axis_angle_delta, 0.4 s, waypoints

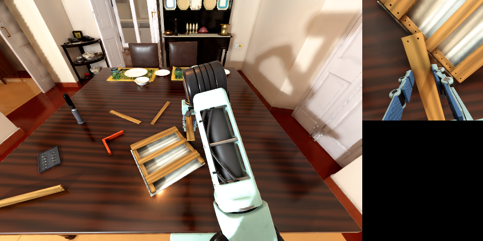R 623 78 96, 0 0 -100, -4 100 0, 43. Base. Camera 4 134 690, 76 -1 -66, -1 -100 0

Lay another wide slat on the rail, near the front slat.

position: -1.4 2.7 0.1; rotation: 0.00 0.02 1.00 29.4; gripper: 3.3
